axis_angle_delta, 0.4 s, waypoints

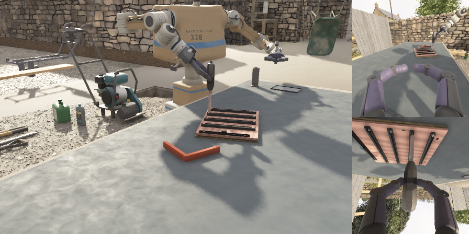R 563 -399 937, 57 47 -67, -64 77 -1, 22, tips 0 -20 146, 0 19 144. L 449 200 930, 58 -81 0, -81 -58 0, 9, tips 0 13 130, 0 -13 130. Base. Camera 1462 -1262 1196, -75 58 -33, 61 79 0

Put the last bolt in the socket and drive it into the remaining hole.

right position: -0.1 0.1 -0.2; gripper: 0.7; thumb: 0.0 3.2 -1.6; index: 0.0 -4.4 -2.9
left gripper: 0.9; thumb: 0.0 0.0 0.0; index: 0.0 0.0 0.0
